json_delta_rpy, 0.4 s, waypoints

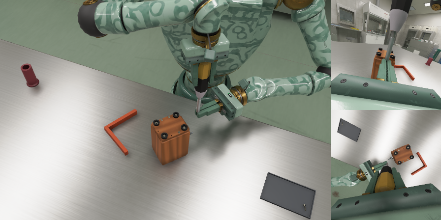R 442 -19 304, 12 5 -99, 38 -92 0, 33. L 434 -14 152, 58 -81 0, -81 -58 -1, 2. Base. Camera 1066 -32 933, -62 -9 -78, -14 99 0

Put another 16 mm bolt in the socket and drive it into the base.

{"right": {"position": {"x": 0.5, "y": -0.5, "z": 0.3}, "rotation": {"roll": 0.2, "pitch": 0.0, "yaw": 0.5}, "grip": 0.00}, "left": {"position": {"x": -0.3, "y": -0.6, "z": 0.7}, "rotation": {"roll": 0.2, "pitch": 0.1, "yaw": 0.0}, "grip": 0.00}, "base": {"forward": 0.0, "left": -0.3, "turn_left": 0.0}}
